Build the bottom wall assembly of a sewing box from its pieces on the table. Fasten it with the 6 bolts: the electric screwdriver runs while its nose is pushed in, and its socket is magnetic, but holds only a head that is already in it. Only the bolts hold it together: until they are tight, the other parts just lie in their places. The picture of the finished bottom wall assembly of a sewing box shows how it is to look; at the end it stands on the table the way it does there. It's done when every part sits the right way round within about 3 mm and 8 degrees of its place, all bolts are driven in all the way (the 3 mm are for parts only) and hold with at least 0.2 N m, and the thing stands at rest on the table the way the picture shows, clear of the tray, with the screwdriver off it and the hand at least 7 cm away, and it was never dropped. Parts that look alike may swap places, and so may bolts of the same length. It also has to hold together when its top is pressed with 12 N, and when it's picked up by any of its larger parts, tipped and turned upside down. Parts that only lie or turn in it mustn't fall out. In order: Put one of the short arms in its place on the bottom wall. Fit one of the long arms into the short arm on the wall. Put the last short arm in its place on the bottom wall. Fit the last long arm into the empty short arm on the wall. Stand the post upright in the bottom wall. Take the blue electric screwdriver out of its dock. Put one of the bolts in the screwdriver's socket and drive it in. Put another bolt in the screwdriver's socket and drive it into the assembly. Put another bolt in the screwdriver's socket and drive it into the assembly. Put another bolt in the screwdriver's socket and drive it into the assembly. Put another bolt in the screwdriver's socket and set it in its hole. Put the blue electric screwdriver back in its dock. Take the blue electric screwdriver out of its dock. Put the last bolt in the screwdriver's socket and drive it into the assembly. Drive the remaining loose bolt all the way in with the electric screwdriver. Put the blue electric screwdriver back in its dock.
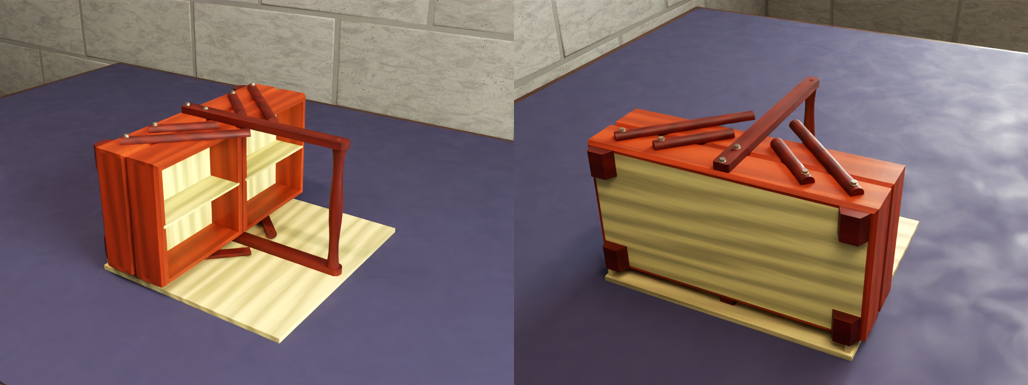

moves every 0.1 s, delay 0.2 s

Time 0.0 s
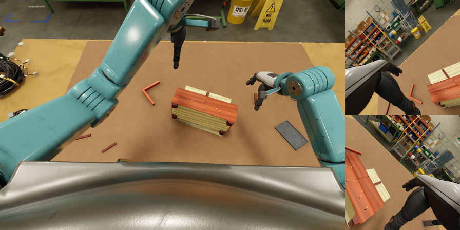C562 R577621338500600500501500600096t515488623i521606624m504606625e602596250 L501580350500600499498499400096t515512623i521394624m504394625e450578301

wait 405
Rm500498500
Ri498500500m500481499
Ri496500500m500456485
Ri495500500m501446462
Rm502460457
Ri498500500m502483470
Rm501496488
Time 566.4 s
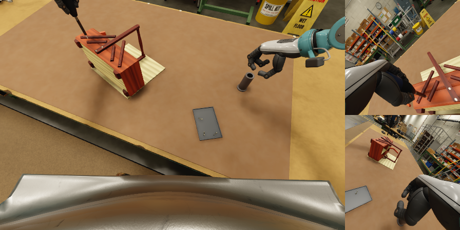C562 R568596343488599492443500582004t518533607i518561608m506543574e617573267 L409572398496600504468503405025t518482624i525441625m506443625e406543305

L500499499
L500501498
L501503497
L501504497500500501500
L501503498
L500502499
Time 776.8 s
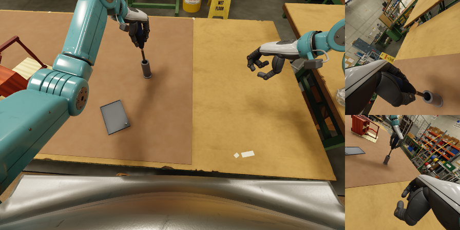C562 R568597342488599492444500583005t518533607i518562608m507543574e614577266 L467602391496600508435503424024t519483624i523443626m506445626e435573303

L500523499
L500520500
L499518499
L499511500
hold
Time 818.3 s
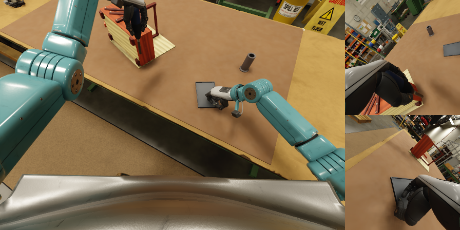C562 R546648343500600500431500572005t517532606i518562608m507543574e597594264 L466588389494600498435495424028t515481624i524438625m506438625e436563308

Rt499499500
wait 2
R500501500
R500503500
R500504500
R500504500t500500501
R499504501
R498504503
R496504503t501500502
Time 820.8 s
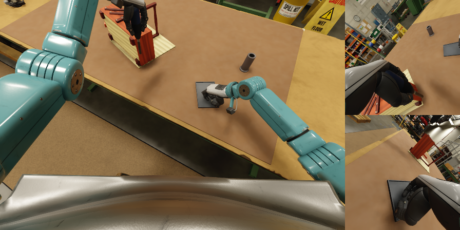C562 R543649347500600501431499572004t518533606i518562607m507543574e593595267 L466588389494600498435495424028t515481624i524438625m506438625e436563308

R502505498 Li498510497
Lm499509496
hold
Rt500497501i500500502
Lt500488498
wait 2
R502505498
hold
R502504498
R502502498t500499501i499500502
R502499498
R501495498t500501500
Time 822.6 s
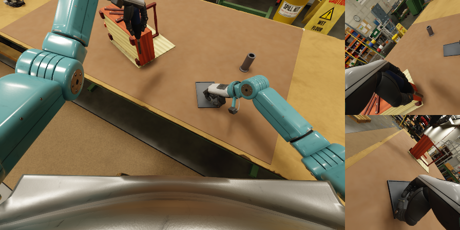C562 R544647346500600500431500572006t518532607i518562609m507543574e595594266 L466588389494600498435495424028t515481624i523438625m506438625e436562308

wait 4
R499498502
R497492508500500501500
R495487515
R494485517
R496487515501500500500
R498492508
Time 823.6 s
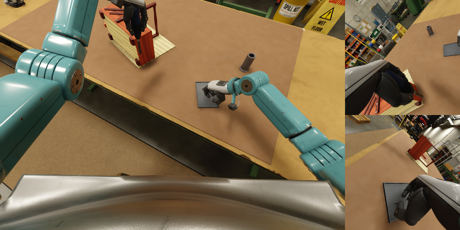C562 R542644349499600500431499572005t518532606i518562608m507543574e593593269 L466588389494600498435495424028t515481624i523438625m506438625e436563308

R499497502
hold
hold
hold
hold
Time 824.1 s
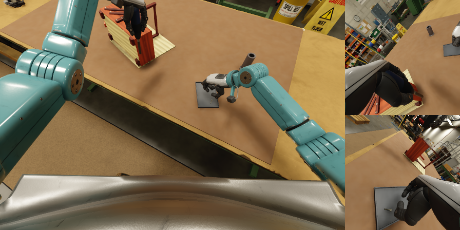C562 R541640353499600501431499572005t518532606i518562608m507543574e592592273 L466588389494600498435495424028t515481624i523438625m506438625e436563308

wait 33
Li498511496
hold
hold
hold
hold
hold
hold
hold
hold
hold
hold
hold
hold
Lt499488498
hold
hold
hold
hold
hold
hold
hold
hold
hold
hold
hold
hold
hold
hold
hold
hold
hold
Lt500488498
hold
hold
hold
hold
hold
hold
Lm500508496
hold
hold
hold
hold
hold
hold
hold
hold
hold
B501505495
B502512487
B503520478
B503528471
B505535463
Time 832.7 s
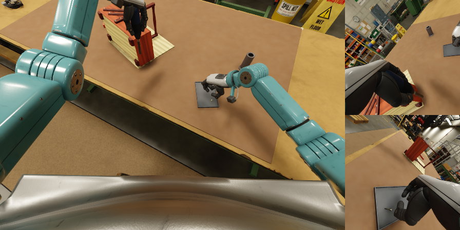C562 R541640353499600501431499572005t518532606i518562608m507543574e591592273 L466588389494600498435495424028t515481624i523438625m506438625e435563308

B506542456
B508548449
B509553443
B510557438
B511561434
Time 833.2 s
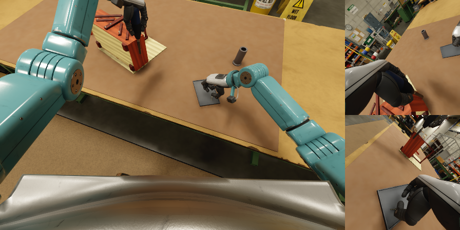C562 R541640353499600501431499572005t518532606i518562608m507543574e592592273 L466588389494600498436495424028t515481624i523438625m506438625e436562308

B512565430
B512567428
B513568427
B513568426
B513568426
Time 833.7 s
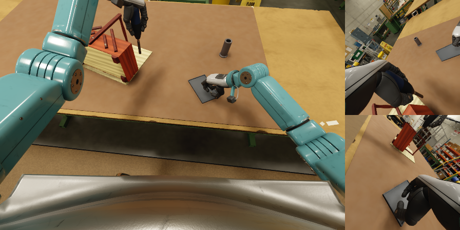C562 R541640353499600501431499572005t518532606i518562608m507543574e589592271 L466588389494600498435495424028t515481624i523438625m506438625e435562310

B512567428
B511564431
B511561434
B510557438
B509553443
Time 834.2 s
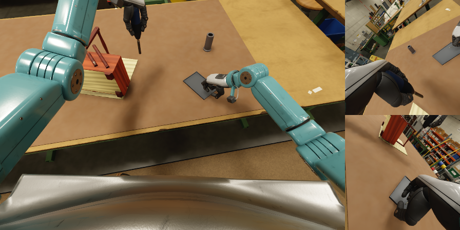C562 R541640353499600501431499572005t518532606i518562608m507543574e592592273 L466588389494600498435495424028t515481624i523438625m506438625e436562308

B508547450
B506541456
B505534463
R501500500 B504527471
Lt501488498 B503519479
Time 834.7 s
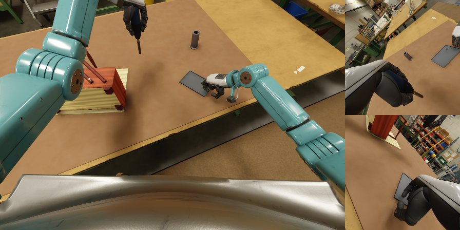C562 R541640353499600501431499572005t518532606i518562608m507543574e591592272 L466588389494600498435495424028t515481624i523438625m507438625e435562309

B501512487
hold
hold
hold
hold
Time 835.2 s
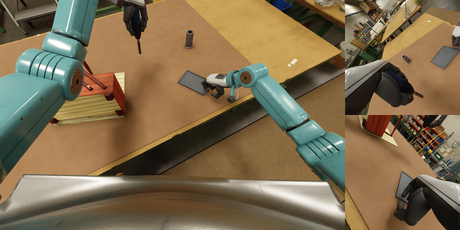C562 R541640353499600501431499572005t518532606i518562608m507543574e592592273 L466588389494600498435495424028t516481624i523438625m507438625e436562308

hold
hold
hold
Lt500488498
hold
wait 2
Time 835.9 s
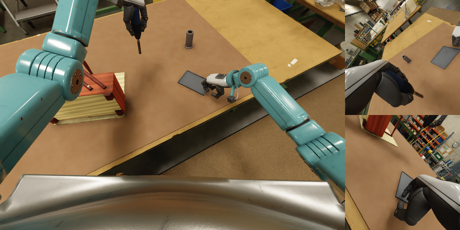C562 R541640353499600501431499572005t518532606i518562608m507543574e592592273 L466588389494600498435495424028t515481624i523438625m507438625e436563308

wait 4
Le496499500
Le489496501
Le483492502
Le482490502
Le483489501
Le484488501
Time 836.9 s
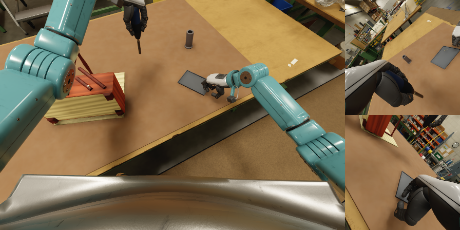C562 R541640353499600501431499572005t518532606i518562608m507543574e592592273 L466588389494600498436495424028t515481624i523438625m507438625e432561308

Le485486501
Le486486501
Le488486501
Lt499488498
hold
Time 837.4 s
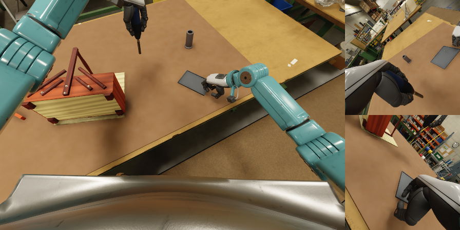C562 R541640353499600501431499572005t518532606i518562608m507543574e592592273 L466588389494600498436495424028t515481624i523439625m507438625e423553309

hold
hold
hold
hold
hold
Lt500488498
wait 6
R500500501500502500500 L501497499500501500500
R500499503499505501500 L502493497500503499500
R500498505499510502500 L503487495500505498500
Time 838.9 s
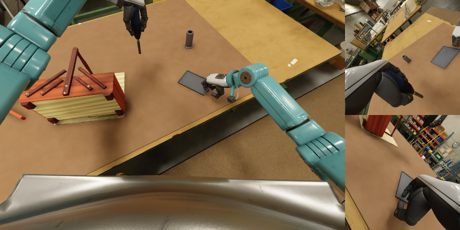C562 R541640353499600501431499572005t518532606i518562608m507543574e592592273 L466588389494600498436495424028t515481624i523439625m507438625e422553309

R501498506499514502500 L503483494499507498500
R500498507499517503500 L505480493499509497500
R500497508498518503500 L506479493499510497500
R500497509498518503500 L508480491499510497500
R501497509499518503500 L511484490499510498500
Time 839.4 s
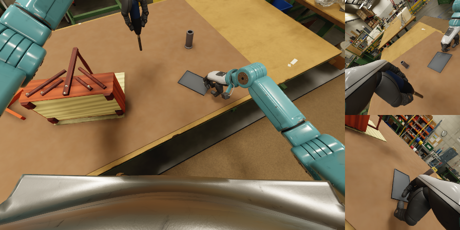C562 R541640356495600499449498586005t518532606i518562608m507543574e589594272 L468580386498600498427497432028t515481624i523439625m507438625e421551309

R501499509499518503500 L515488488500511499500
R502499509499518503500 L519492485500511499500
R502500509500518503500 L523495484500512499500
R502500509500518503500 L526498483499512500500t501487498
R503500509500518503500 L527498482500512500500
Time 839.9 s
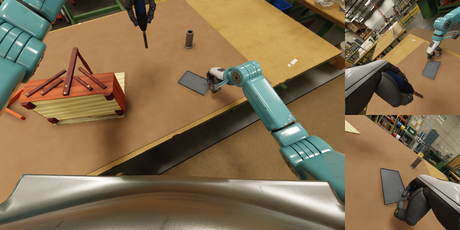C562 R542639361489599499480499598005t518532606i518562608m507543574e583596272 L476574379500600498415499448028t515481624i523439625m507438625e423549310

R503500509500518503500 L528499481500512500500
R502500509500518503500 L528499481500512500500
R502500509500518503500 L528499482499512500500
R503500509500518503500e488501504 L527499482499512500500e513498502
R503501509501518503500e493498506 L526499482500513500500
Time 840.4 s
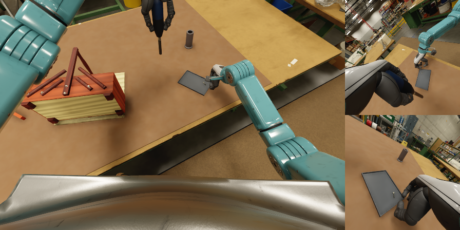C562 R543639366483598503513499599005t518532606i518562608m507543574e576599273 L490574370500600498405499468028t515481624i523439625m507438625e429550311

R502501509501518503500e495496508 L525500483500513500500
R502501509501518503500e495495509 L523499485500512500500
R502502510501518502500e495494510 L520499487500512500500
R502503509501517502500e496494511 L517499488500512500500
R502502508501514502500 L513500490500510500500
